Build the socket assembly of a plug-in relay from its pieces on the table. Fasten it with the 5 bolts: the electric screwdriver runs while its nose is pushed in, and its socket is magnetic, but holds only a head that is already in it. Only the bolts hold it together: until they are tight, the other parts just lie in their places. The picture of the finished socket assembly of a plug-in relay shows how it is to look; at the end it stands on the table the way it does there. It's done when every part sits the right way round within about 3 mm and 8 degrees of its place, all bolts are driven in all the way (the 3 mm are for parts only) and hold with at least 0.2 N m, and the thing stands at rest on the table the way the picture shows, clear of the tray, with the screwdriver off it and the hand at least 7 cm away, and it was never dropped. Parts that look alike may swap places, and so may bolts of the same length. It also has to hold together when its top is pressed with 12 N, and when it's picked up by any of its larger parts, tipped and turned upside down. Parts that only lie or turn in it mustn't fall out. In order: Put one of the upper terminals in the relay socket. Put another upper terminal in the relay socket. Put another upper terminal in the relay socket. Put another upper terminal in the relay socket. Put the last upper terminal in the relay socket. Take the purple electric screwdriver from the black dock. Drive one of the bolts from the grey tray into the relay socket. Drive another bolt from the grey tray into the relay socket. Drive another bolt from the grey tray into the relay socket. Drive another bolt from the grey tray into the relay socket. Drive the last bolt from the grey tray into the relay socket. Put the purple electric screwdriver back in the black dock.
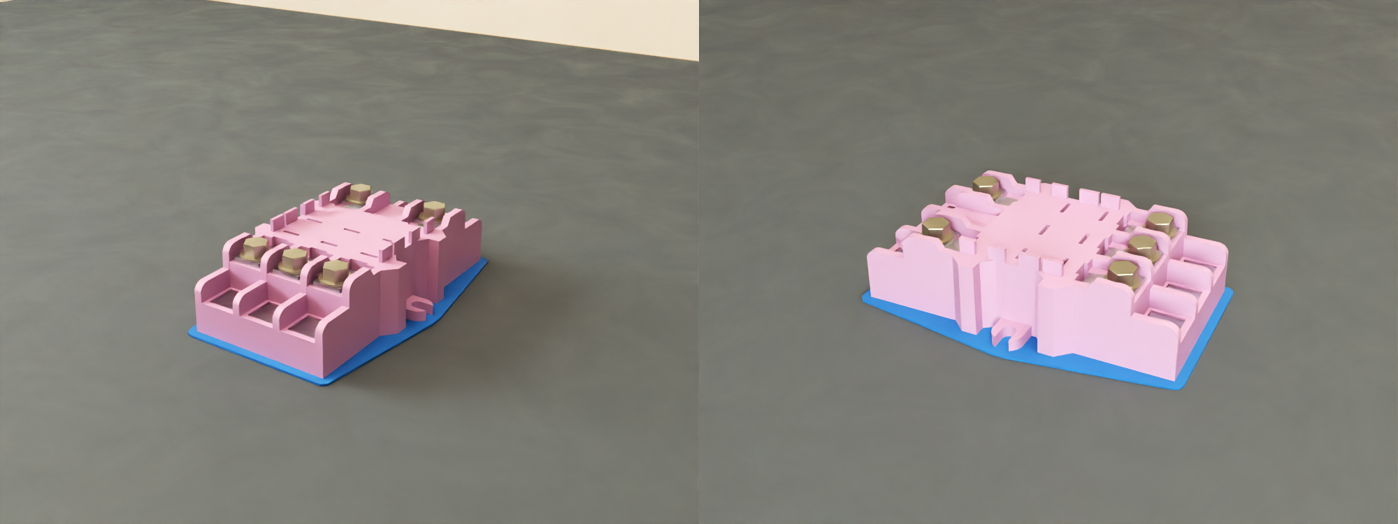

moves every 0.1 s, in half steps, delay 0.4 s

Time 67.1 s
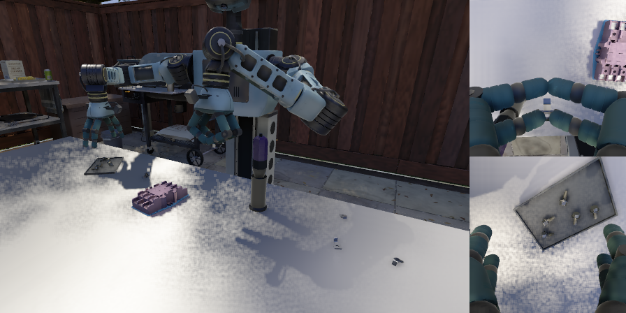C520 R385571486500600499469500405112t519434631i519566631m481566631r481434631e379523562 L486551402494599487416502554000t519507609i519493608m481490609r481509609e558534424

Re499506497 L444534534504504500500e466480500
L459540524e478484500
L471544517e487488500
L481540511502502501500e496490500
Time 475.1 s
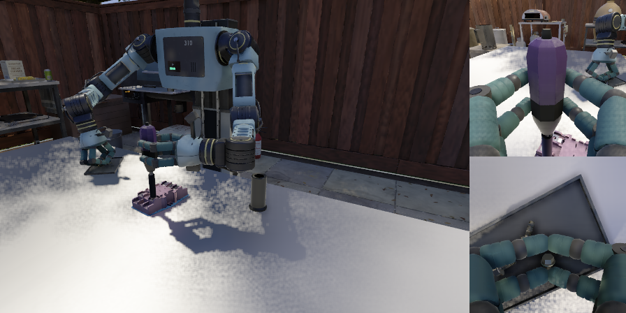C520 R386594473526596492473499404000t519494609i519506609m481507608r481494608e354537552 L451553406402503518518502598027t519520630i519477631m481478630r481521631e510550471

Li499538480m499539478r499462478
Li499538480m499539478r499462478
L501506503i499538480m499539478r499462478
Li499538480m499539478r499462478
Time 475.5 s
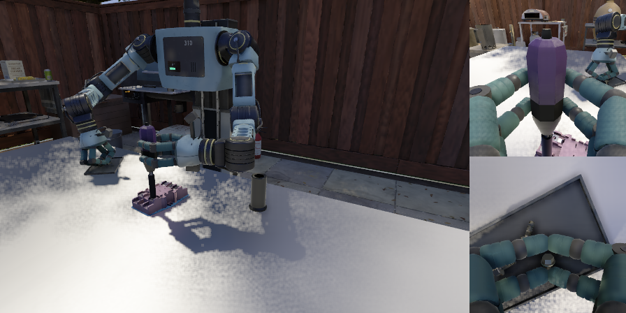C520 R386594473526596492473499404000t519494609i519506609m481507608r481494608e354537552 L451553406402503518518502598027t519520630i519477631m481477630r481521630e510550471

Li499538479m499539478r499462477
Li499538479m499539478r499462477
L501506503i499538480m499539478r499462478
Li499538480m499539478r499462478
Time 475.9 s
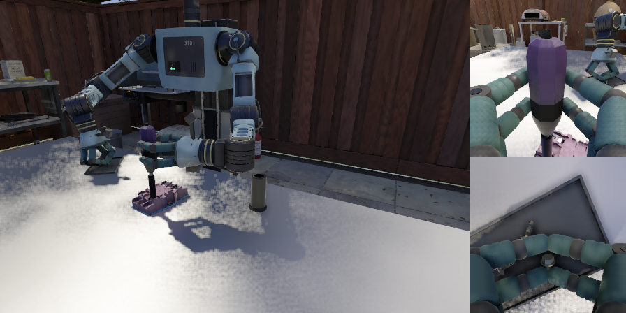C520 R386594473526596492473499404000t519494609i519506609m481507608r481494608e354537552 L451554406402503518519502598027t519520630i519477631m481477630r481521630e510550471

Li499538479m499539478r499462477
Li499538479m499539478r499462477
L501506503i499538479m499539478r499462477
Li499538479m499539478r499462477
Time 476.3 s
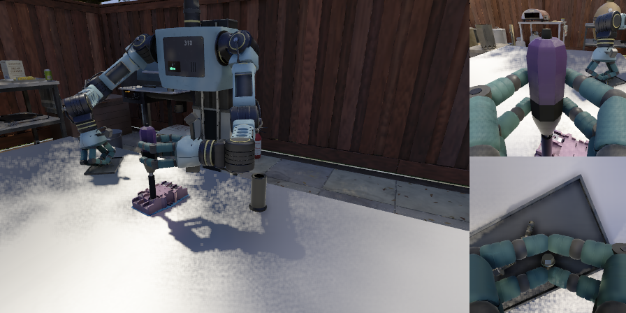C520 R386594473526596492473499404000t519494609i519506609m481507608r481494608e354537552 L451554406402503518518502598027t519520630i519477631m481477630r481521630e510550471

Li499538479m499539478r499462477
Li499538479m499539478r499462477
Li499538479m499539478r499462477
Li499538479m499539478r499462477
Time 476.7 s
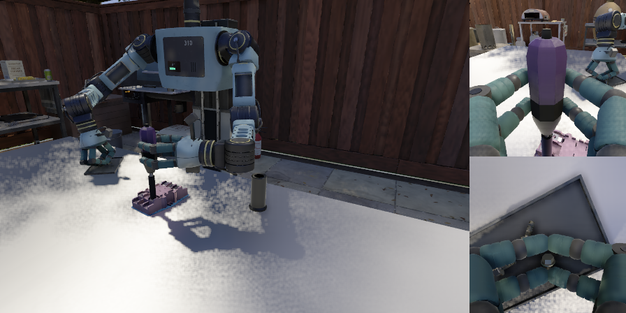C520 R386594473526596492473499404000t519494609i519506609m481507608r481494608e354537552 L451554406402503518519502598027t519520630i519477631m481477630r481521630e510550471

L501504503i499538479m499539478r499462477
Li499538479m499539478r499462477
Li499538479m499539478r499462477
L501504503t500474488i499538480m499538478r499461477
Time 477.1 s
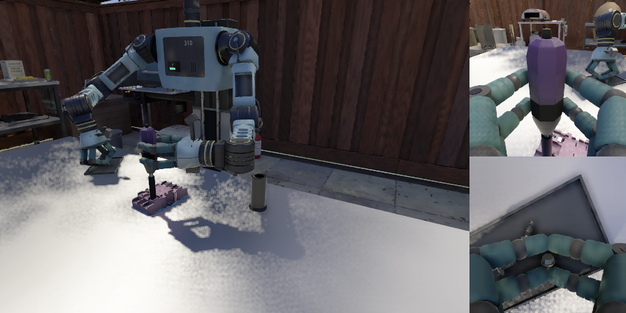C520 R386594473526596492473499404000t519494609i519506609m481507608r481494608e354537552 L451554406402503518519502598027t519520630i519477631m481477630r481521630e510550471

Li499538480m499538478r499461477
Li499538480m499538478r499461477
Li499538480m499539478r499462477
Li499538480m499539478r499462477
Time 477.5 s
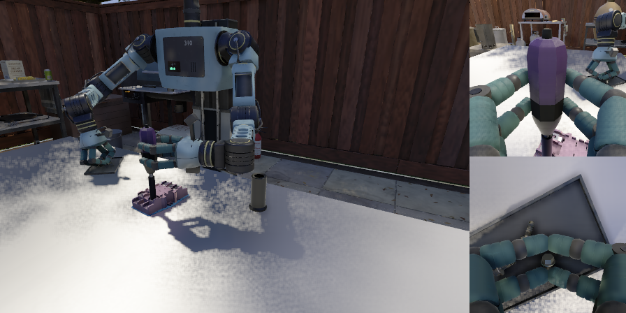C520 R386594473526596492473499404000t519494609i519506609m481507608r481494608e354537552 L451555406402503518518502598027t519521630i519477630m481478630r481521631e510550471

Li499538480m499539478r499462477
Li499538480m499539478r499462477
Li499538480m499539478r499462477
Li499538480m499539478r499462477
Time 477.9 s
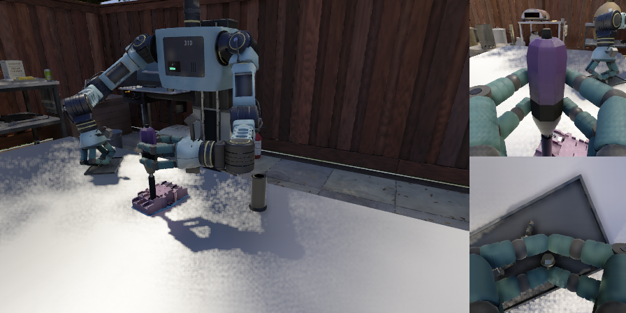C520 R386594473526596492473499404000t519494609i519506609m481507608r481494608e354537552 L451555406402503518519502598027t519520630i519477631m481477630r481521630e510550471

Li499538480m499538478r499462477
Li499538480m499538478r499462477
Li499538480m499538478r499462477
Li499538480m499539478r499462477
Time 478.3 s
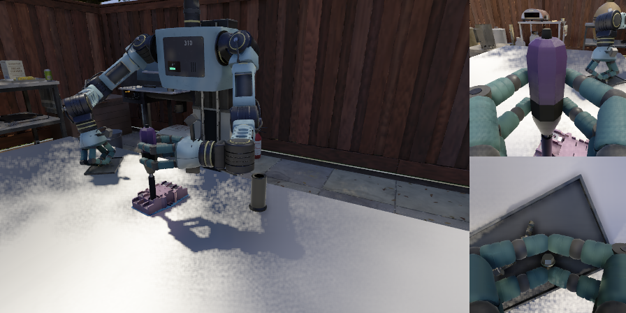C520 R386594473526596492473499404000t519494609i519506609m481507608r481494608e354537552 L451555406402503519519502598027t519520630i519477631m481477630r481521630e510550471

Li499538480m499539479r499462477
Li499538480m499539479r499462477
Li499538480m499539478r499462477
Li499538480m499539478r499462477
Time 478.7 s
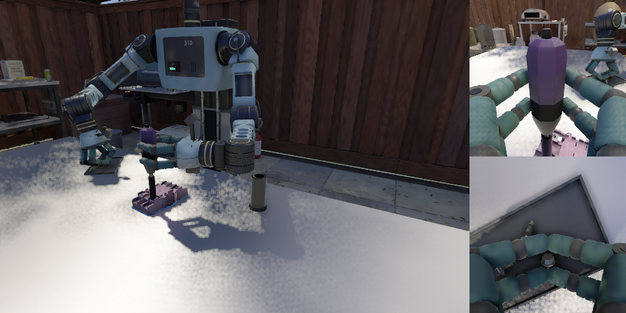C520 R386594473526596492473499404000t519494609i519506609m481507608r481494608e354537552 L451555406402503519519502598027t519520630i519477631m481477630r481521630e510550471

Li499538480m499539478r499462477
Li499538480m499539478r499462477
Li499538480m499539478r499462477
Li499538480m499539478r499462477
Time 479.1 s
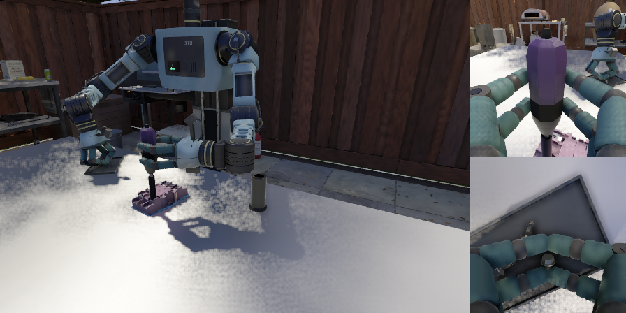C520 R386594473526596492473499404000t519494609i519506609m481507608r481494608e354537552 L451555406402503518519502598027t519520630i519477631m481477630r481521630e510550471

Li499538480m499539478r499462477
Li499538480m499539478r499462477
Li499538480m499539478r499462477
Li499538480m499539479r499462477
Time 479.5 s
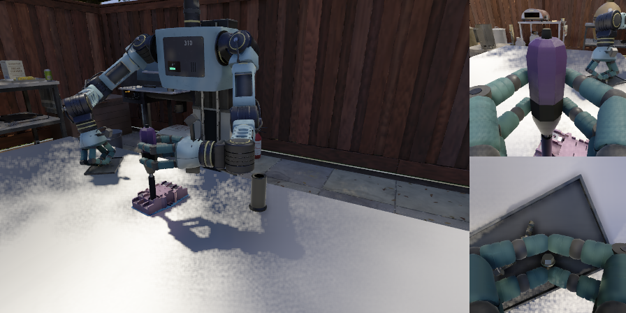C520 R386594473526596492473499404000t519494609i519506609m481507608r481494608e354537552 L451555406402503518519502598027t519520630i519477631m481477630r481521630e510550471

Li499538480m499539479r499462477
Li499538480m499539479r499462477
Li499538480m499539478r499462477
Li499538480m499539478r499462477
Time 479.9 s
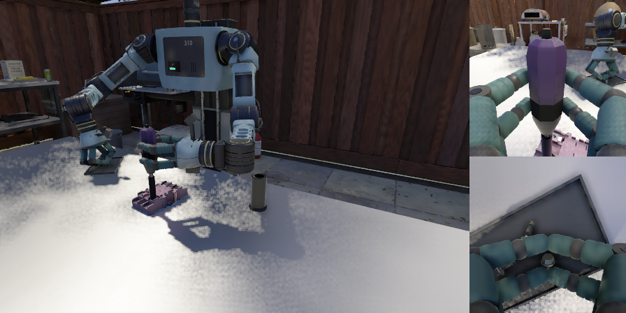C520 R386594473526596492473499404000t519494609i519506609m481507608r481494608e354537552 L451555406402503518519502598027t519520630i519477631m481477630r481521630e510550471

Li499538480m499539478r499462477
Li499538480m499539479r499462477
Li499538480m499539479r499462477
Li499538480m499539479r499462477
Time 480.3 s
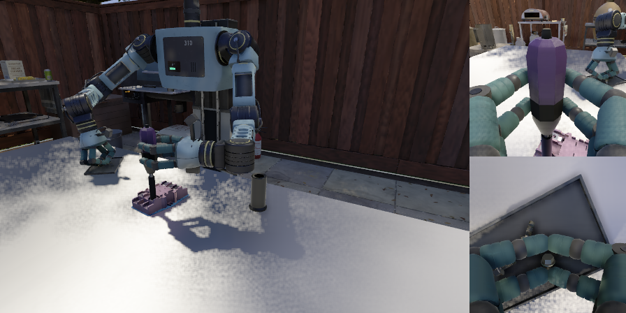C520 R386594473526596492473499404000t519494609i519506609m481507608r481494608e354537552 L451555406402503518519502598027t519520630i519477631m481477630r481521630e510550471

Li499538480m499539479r499462477
Li499538480m499539479r499462477
Li499538480m499539479r499462477
Li499538480m499539479r499462477
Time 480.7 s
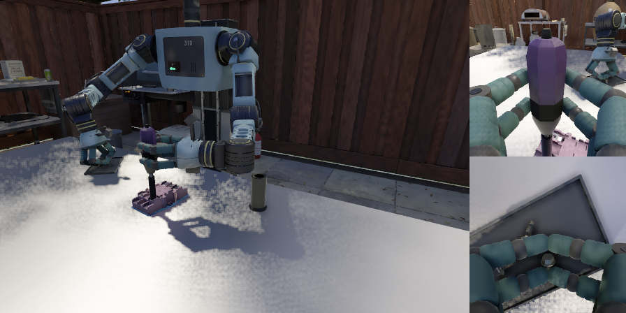C520 R386594473526596492473499404000t519494609i519506609m481507608r481494608e354537552 L451555406402503518519502598027t519520630i519477631m481477630r481521630e510550471

Li499538480m499539479r499462477
Li499538480m499539479r499462477
Li499538480m499539479r499462477
Li499538480m499539479r499462477
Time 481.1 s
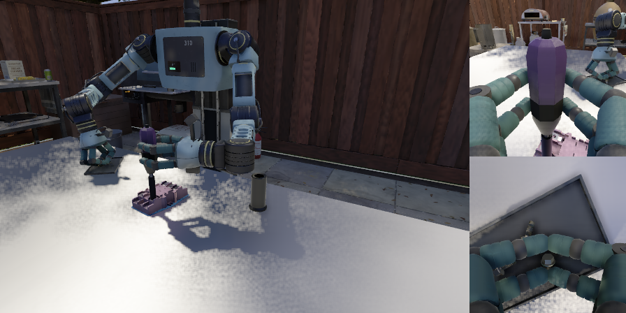C520 R386594473526596492473499404000t519494609i519506609m481507608r481494608e354537552 L451555406402503518519502598027t519520630i519477631m481477631r481521630e510550471

Li499538480m499539479r499462477
L501504503i499538480m499539479r499462477
L501506503i499538480m499539479r499462477
Li499538480m499539479r499462477
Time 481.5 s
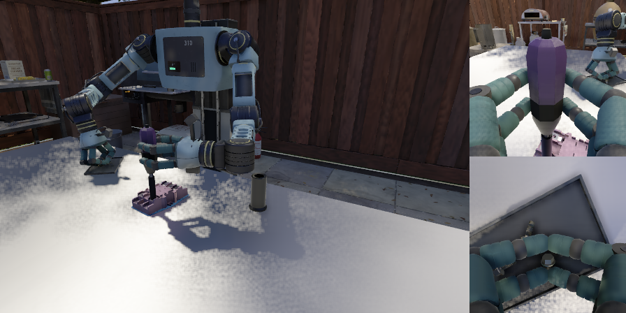C520 R386594473526596492473499404000t519494609i519506609m481507608r481494608e354537552 L451555406402503518519502598027t519520630i519477631m481477631r481521630e510550471

Li499538480m499539479r499462477
L501506503i499538480m499539479r499462477
Li499538480m499539479r499462477
Li499538480m499539479r499462477
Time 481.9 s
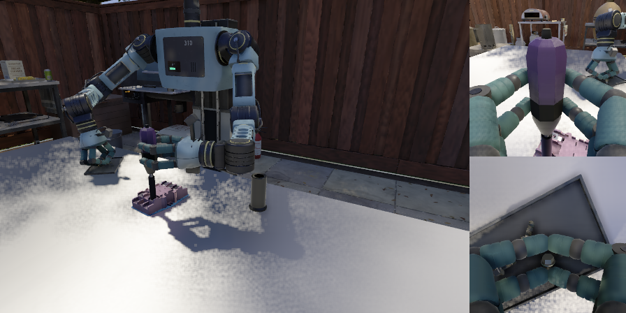C520 R386594473526596492473499404000t519494609i519506609m481507608r481494608e354537552 L451555406402503518519502598027t519520630i519477631m481477631r481520630e510550471

L501506503i499538480m499539479r499462477
Li499538480m499539479r499462477
Li499538480m499539479r499462477
Li499538480m499539479r499462477
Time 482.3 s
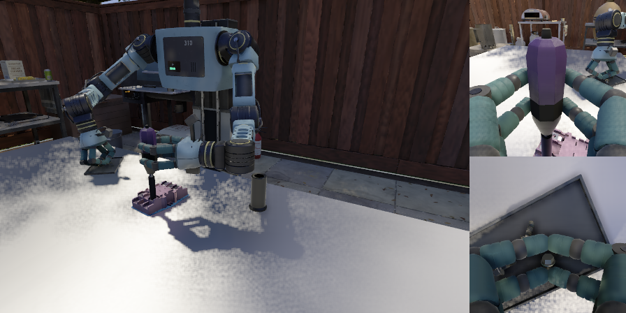C520 R386594473526596492473499404000t519494609i519506609m481507608r481494608e354537552 L451555406402503518519502598027t519520630i519477631m481477631r481520630e510550471

L501508503i499538480m499539479r499462477
Li499538480m499539479r499462477
Li499538480m499539479r499462477
Li499538480m499539479r499462477
Li499538480m499539479r499462477
Li499538480m499539479r499462477
Li499538480m499539479r499462477
Li499538480m499539479r499462477
Li499538480m499539479r499462477
Li499538480m499539479r499462477
Li499538480m499539479r499462477
Li499538480m499539479r499462477
Li499538480m499539479r499462477
Li499538480m499539479r499462477
Li499538480m499539479r499462477
Li499538480m499539479r499462477
Li499538480m499539479r499462477
Lt500474488i499538480m499539479r499462477
Li499538480m499539479r499462477
Li499538480m499539479r499462477
Li499538480m499539479r499462477
Li499538480m499539479r499462477
Li499538480m499539479r499462477
Li499538480m499539479r499462477
Li499538480m499539479r499462477
Li499538480m499539479r499462477
Li499538480m499539479r499462477
Li499538480m499539479r499462477
Li499538480m499539479r499462477
Li499538480m499539479r499462477
Li499538480m499539479r499462477
Li499538480m499539479r499462477
Li499538480m499539479r499462477
Li499538480m499539479r499462477
Li499538480m499539479r499462477
Li499538480m499539479r499462477
Li499538480m499539479r499462477
Li499538481m499539479r499462477
Li499538481m499539479r499462477
Li499538480m499539479r499462477
Li499538480m499539479r499462477
Li499539480m499539479r499462477
Li499539480m499539479r499462477
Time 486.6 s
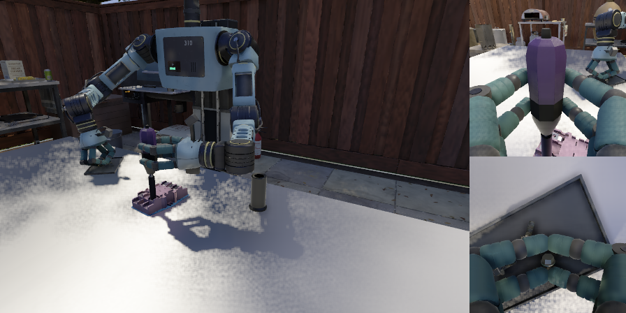C520 R386594473526596492473499404000t519494609i519506609m481507608r481494608e354537552 L451555406402503518519503598027t519520630i519477631m481477631r481520630e510550471

Li499539480m499539479r499462477
Li499539480m499539479r499462477
Li499539480m499539479r499462477
Li499539480m499539479r499462477
Li499539480m499539479r499462477
L502504501i499539480m499539479r499462477
L502500501i499539480m499539479r499462477
L500494500i499539480m499539479r499462477
L499492502i499539480m499539479r499462477
L499494502i499539480m499539479r499462477
Li499539480m499539479r499462477
L501500503i499539480m499539479r499462477
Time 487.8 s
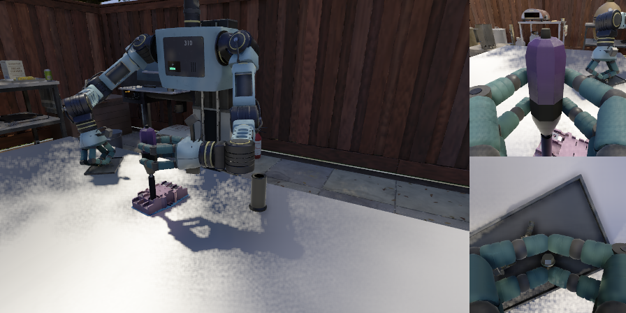C520 R386594473526596492473499404000t519494609i519506609m481507608r481494608e354537552 L451555406402503518519502598027t519520630i519477631m481477631r481520630e510550471

L501504503i499539480m499539479r499462477
L501508503i499539480m499539479r499462477
L501512503i499539480m499539479r499462477
L501512503i499539480m499539479r499462477
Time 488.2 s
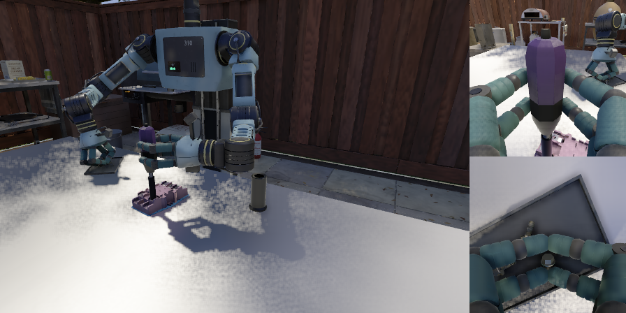C520 R386594473526596492473499404000t519494609i519506609m481507608r481494608e354537552 L451554406402503519519502598027t519520630i519477631m481477631r481520630e510550471

Li499538480m499539479r499462477
Li499538480m499539479r499462477
Li499539480m499539479r499462477
Li499539480m499539479r499462478
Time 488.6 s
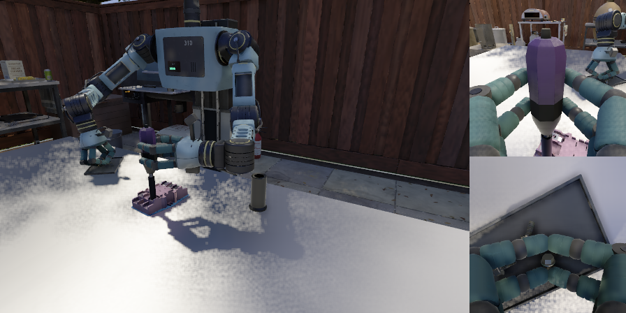C520 R386594473526596492473499404000t519494609i519506609m481507608r481494608e354537552 L451555406402503518518502598027t519520630i519477631m481477631r481520630e510550471

Li499539480m499539479r499462478
Li499539480m499539479
Li499539480m499539479
Li499539480m499539479
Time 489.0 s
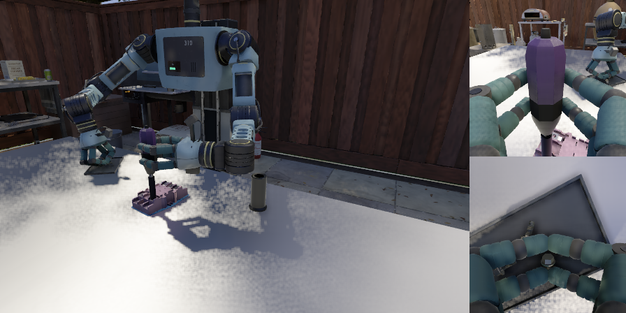C520 R386594473526596492473499404000t519494609i519506609m481507608r481494608e354537552 L451555406402503518518502598027t519520630i519477631m481477631r481520630e510550471

Li499539480m499539479
Li499539480m499539479
Li499539480m499539479
Li499539480m499539479
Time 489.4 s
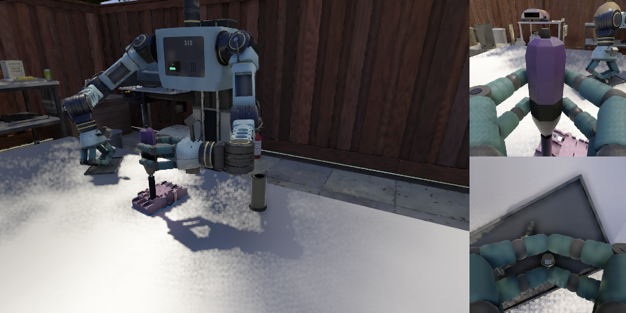C520 R386594473526596492473499404000t519494609i519506609m481507608r481494608e354537552 L451555406402503519519502598027t519520630i519477631m481477631r481520630e510550471

Li499539480m499539479
Li499539480m499539479
Li499539480m499539479
Li499539480m499539479
Li499539480m499539479
Li499539480m499539479
Li499539480m499539479
Li499539480m499539479
Li499539480m499539479
Lm499539479
Lm499539479
Lm499539479
Lm499539479
Lm499539479
Lm499539479
Lm499539479
Lm499539479
Lm499539479
Lm499539479
Lm499539479
Lm499539479
Lm499539479
Lm499539479
Lm499539479
Lm499539479
Lm499539479
Lm499539479
Li499539479m499539479
Li499539479m499539479
Lm499539479
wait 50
L501502503
L501496503
L501488503
L501480503
L502474501
L500466500
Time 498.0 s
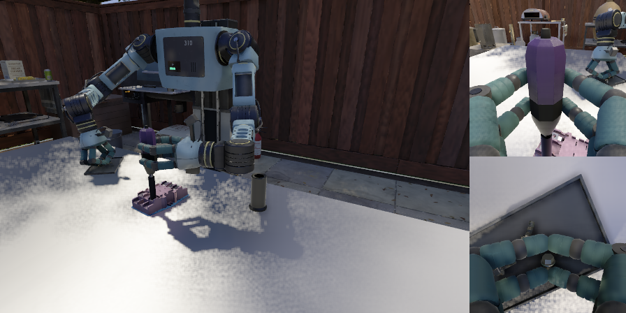C520 R386594473526596492473499404000t519494609i519506609m481507608r481494608e354537552 L451555406402503519519502598027t519520630i519477631m481477631r481520630e510550471

L502468501
L500478500
hold
hold
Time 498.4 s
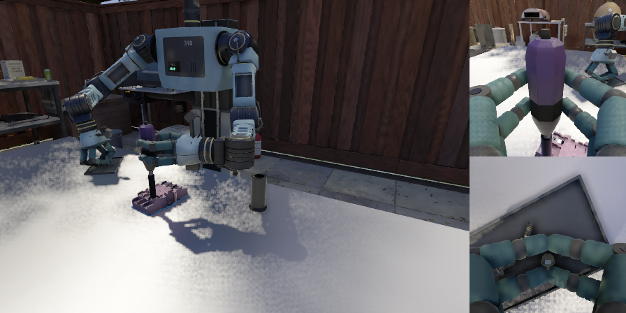C520 R386594473526596492473499404000t519494609i519506609m481507608r481494608e354537552 L451552406402503519519502598027t519520630i519477631m481477631r481520630e510551471

hold
hold
hold
hold
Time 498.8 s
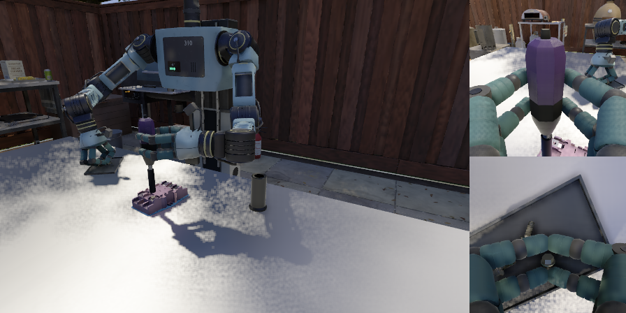C520 R386594473526596492473499404000t519494609i519506609m481507608r481494608e354537552 L451549405402503519519502598027t519520630i519477631m481477631r481520630e510550471

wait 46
R499500502499500497500 L496494507498504499500
R499498502497500492500 L489488512498510495500
R499498502496500487500 L474486525496524487500
R498498504495500484500 L453490543491540478500
R500498504496500487500t500501499i500497498 L435498565486558470500e481454450
Rt500499499i500499499m500500499r500500499 L425504585482570466500e482444443
R501500503497500489500t500497500i500502500m500502500r500497500 L427508598477576466500e481440445
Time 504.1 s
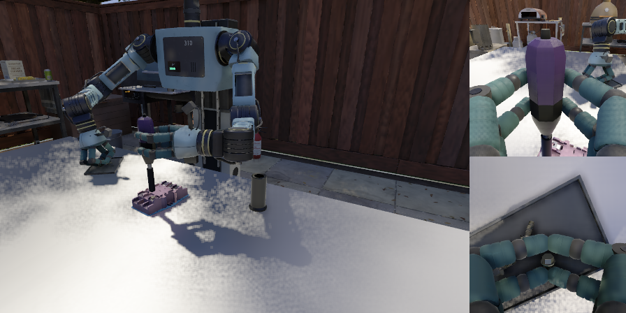C520 R386594473527596492473499404000t519494609i519506609m481507608r481494608e354537552 L451548406402504521521502598027t519520630i519477631m481477631r481520630e510550470

R501498503494500477500t500496500i500503500m500503501r500497501 L432508607473578466500e474440450
R501496503490500463500m500503502r500496502 L443510610468578470500e467442458
R500494504486500457500m500503502 L456514612466578474500e464446466
R501494503485500459500 L470518611464580479500e463448472
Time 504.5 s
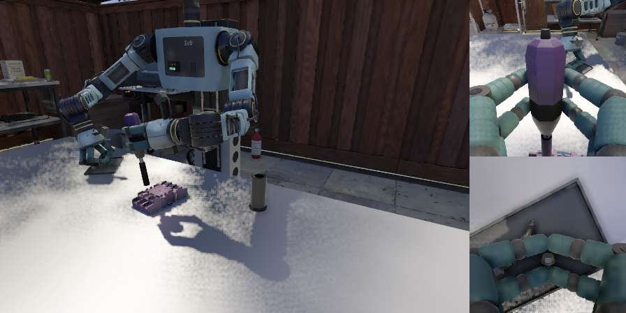C520 R386593473535593489473499404000t519493609i519507609m481507608r481493608e353537554 L439549418418524552554503584027t519520630i519477631m481477631r481520630e507543463

R499496502487500464500 L478522608464582483500e461452475
R500498500491500473500t500505500i500495500m500496501r500504501 L487522604463582490500e462452478
L498524596464584495500e465454480
Rm500496501r500504501 L507524587466584500500e469450482
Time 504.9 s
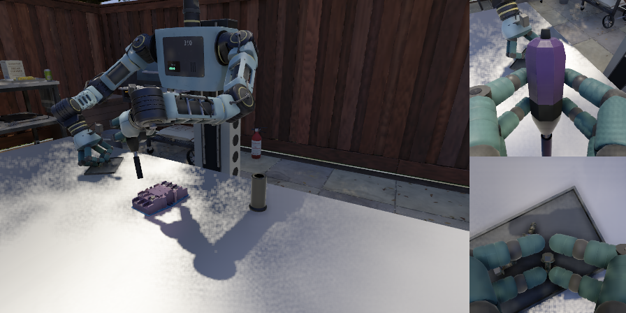C520 R386593473550585485473499404003t519490609i519509609m481509608r481491608e353538557 L431551435450545574584503555027t519520630i519477631m481477631r481520630e502534456

Rt500500499i500500499m500500499r500500499 L515526575467584503500e471448483
Rt500501498i500498497m500498498r500502498 L518524566470584507500e472444484
Ri500497497m500498497 L523524557472586510500e475442483
L525524544475586514500e477438484
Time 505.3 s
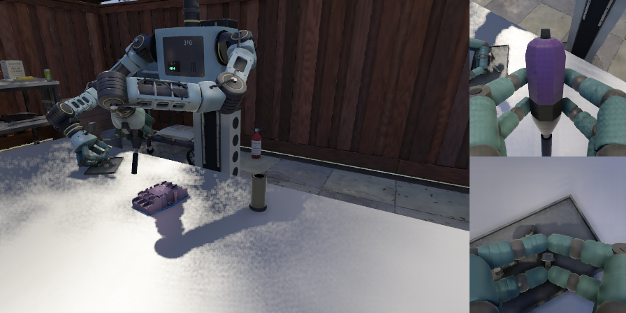C520 R386592473564574481473499404000t519493609i519506609m481507609r481493609e354540560 L429557455497567575600503502027t519520630i519477631m481477631r481520630e497526452

Rm500498499r500502499 L526524532477586515500e480432485
L527524518480586517500e482440491
L522524509484588519500
L516524499486588522500
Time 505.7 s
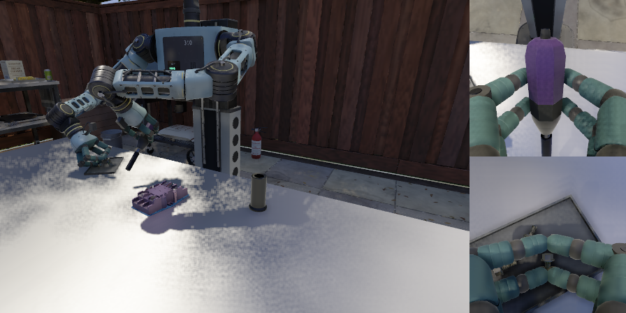C520 R386592473564574481473499404000t519493608i519506608m481507608r481493608e354540560 L433562465527579555588502453027t519520630i519477631m481477631r481520630e493518449

L507524490490588524500e499486497
L498528481493586523500
L485530477496586525500
L472532476499580524500
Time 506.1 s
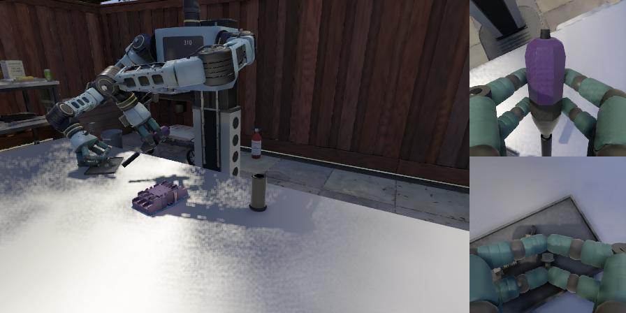C520 R386592473564574481473499404000t519493608i519506608m481507608r481493608e354540560 L437567467540588526552502415027t519520630i519477631m481477631r481520630e490508447

L459536479500572522500
L457532487501554516500
L464520495502532510500m500539478
L471508503
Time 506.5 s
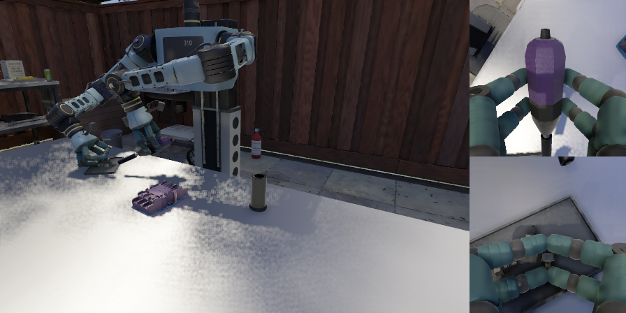C520 R386592473564574481473499404000t519493608i519506608m481507608r481493608e354540560 L436572464536593505509502400027t519520630i519477631m481477631r481520630e490506447

L474504507
L476504508499502502500
L477506506
L484506505
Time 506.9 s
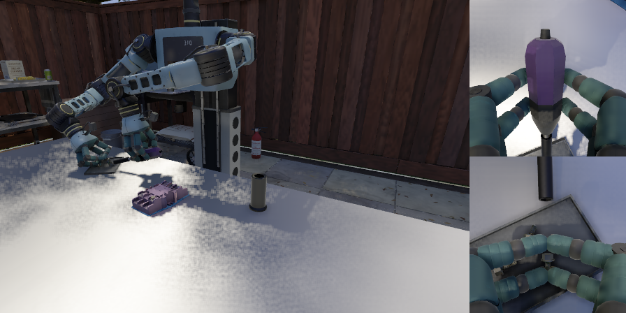C520 R386592473564574481473499404000t519493608i519506608m481507608r481493608e354540560 L428578461526596495472502404027t519520630i519477631m481477631r481520630e487508448

hold
hold
hold
L500496500501500503500i500539478
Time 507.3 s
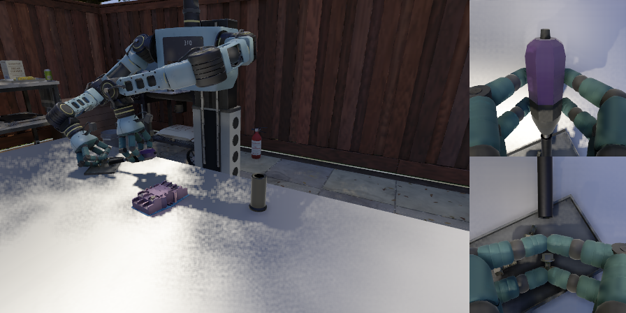C520 R386592473564574481473499404000t519493608i519506608m481507608r481493608e354540560 L424579462525597494470502404027t519520630i519477631m481477631r481520630e483509449

hold
hold
L502498501
hold
hold
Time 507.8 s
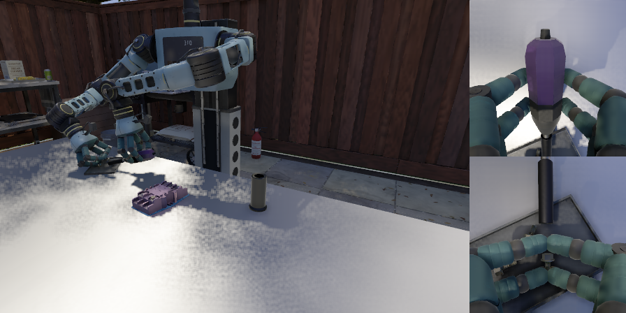C520 R386592473564574481473499404000t519493608i519506608m481507608r481493608e354540560 L423580462525597494470502405027t519520630i519477631m481477631r481520630e482509450

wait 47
Lr500463479
hold
hold
hold
hold
hold
hold
hold
hold
hold
hold
hold
hold
hold
hold
hold
hold
hold
hold
hold
hold
hold
hold
hold
hold
hold
hold
hold
hold
hold
hold
hold
hold
hold
hold
hold
hold
hold
hold
Lt500475489
hold
hold
hold
hold
hold
hold
hold
hold
hold
hold
hold
hold
hold
hold
hold
hold
hold
hold
hold
hold
hold
hold
hold
hold
hold
hold
hold
hold
L499498502
L492498503498500499500
L484498505499502497500
L479498505
L477498506499502497500
L479500505
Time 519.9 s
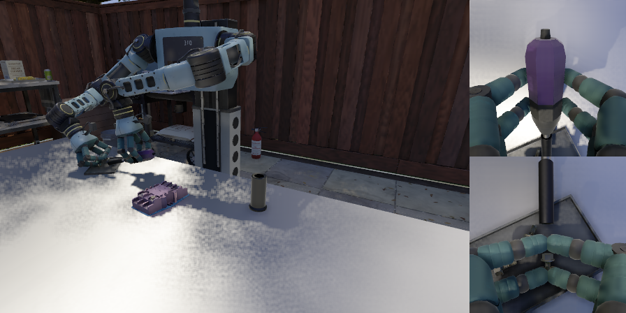C520 R386592473564574481473499404000t519493608i519506608m481507608r481493608e354540560 L423580462524597494470502405027t519520630i519477631m481477631r481520630e483509450

L481500506
L483502507e479496510
L485502508
L488500505
